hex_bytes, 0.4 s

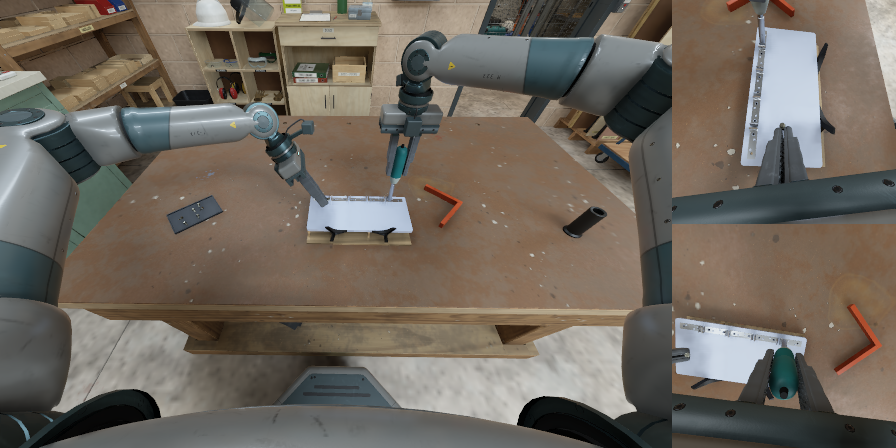R 168 388 516, 0 100 0, 100 0 -1, 32. L -38 461 470, 50 86 -8, 14 -17 -98, 3. Base. Camera 548, 0 77 64, 100 0 0

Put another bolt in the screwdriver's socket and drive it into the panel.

7FF804800800800800FF3C09890A02856A109C4FFF800800800
